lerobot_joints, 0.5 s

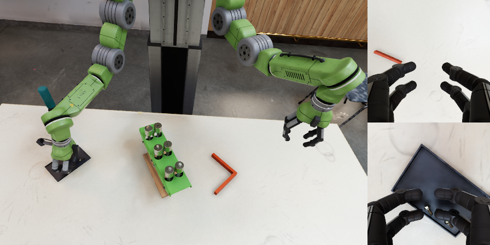R joints 21 13 10 62 146 93 -46, 514 -396 773, 8 -15 -98, -100 2 -9, 16, tips 18 -16 131, 18 16 131, -18 16 131, -18 -16 131. L joints 30 7 59 48 62 -150 -79, 499 441 1019, 0 0 -100, 35 94 0, 42, tips 18 29 147, 18 -29 147, -18 -29 146, -18 29 147. Torso joints 800. Base. Camera 970 25 1591, -66 4 -75, -2 100 7
{"right_j1.pos": 21.3, "right_j2.pos": 13.3, "right_j3.pos": 10.4, "right_j4.pos": 61.6, "right_j5.pos": 145.8, "right_j6.pos": 92.6, "right_j7.pos": -46.4, "right_grip.pos": 13, "right_thumb_x.pos": 18.4, "right_thumb_y.pos": -16.0, "right_thumb_z.pos": 130.5, "right_index_x.pos": 18.4, "right_index_y.pos": 15.8, "right_index_z.pos": 130.5, "right_middle_x.pos": -18.4, "right_middle_y.pos": 16.2, "right_middle_z.pos": 130.7, "right_ring_x.pos": -18.4, "right_ring_y.pos": -16.0, "right_ring_z.pos": 130.8, "left_j1.pos": 30.4, "left_j2.pos": 6.5, "left_j3.pos": 59.1, "left_j4.pos": 48.0, "left_j5.pos": 61.6, "left_j6.pos": -149.6, "left_j7.pos": -79.3, "left_grip.pos": 33, "left_thumb_x.pos": 18.4, "left_thumb_y.pos": 29.1, "left_thumb_z.pos": 146.6, "left_index_x.pos": 18.4, "left_index_y.pos": -29.0, "left_index_z.pos": 146.6, "left_middle_x.pos": -18.4, "left_middle_y.pos": -28.9, "left_middle_z.pos": 146.4, "left_ring_x.pos": -18.4, "left_ring_y.pos": 29.2, "left_ring_z.pos": 146.5, "t1.pos": 799.9, "forward.pos": 0.0, "left.pos": 0.0, "turn_left.pos": 0.0}

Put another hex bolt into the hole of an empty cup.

{"right_j1.pos": 21.3, "right_j2.pos": 14.7, "right_j3.pos": 8.8, "right_j4.pos": 59.4, "right_j5.pos": 147.0, "right_j6.pos": 89.7, "right_j7.pos": -45.0, "right_grip.pos": 12, "right_thumb_x.pos": 18.4, "right_thumb_y.pos": -15.0, "right_thumb_z.pos": 130.5, "right_index_x.pos": 18.4, "right_index_y.pos": 14.8, "right_index_z.pos": 130.6, "right_middle_x.pos": -18.4, "right_middle_y.pos": 15.1, "right_middle_z.pos": 130.7, "right_ring_x.pos": -18.4, "right_ring_y.pos": -14.8, "right_ring_z.pos": 130.6, "left_j1.pos": 30.3, "left_j2.pos": 6.6, "left_j3.pos": 59.0, "left_j4.pos": 48.0, "left_j5.pos": 61.5, "left_j6.pos": -149.5, "left_j7.pos": -79.3, "left_grip.pos": 33, "left_thumb_x.pos": 18.4, "left_thumb_y.pos": 28.2, "left_thumb_z.pos": 146.9, "left_index_x.pos": 18.4, "left_index_y.pos": -28.6, "left_index_z.pos": 146.7, "left_middle_x.pos": -18.4, "left_middle_y.pos": -29.5, "left_middle_z.pos": 146.3, "left_ring_x.pos": -18.4, "left_ring_y.pos": 29.9, "left_ring_z.pos": 146.6, "t1.pos": 799.8, "forward.pos": 0.2, "left.pos": 0.0, "turn_left.pos": 0.0}
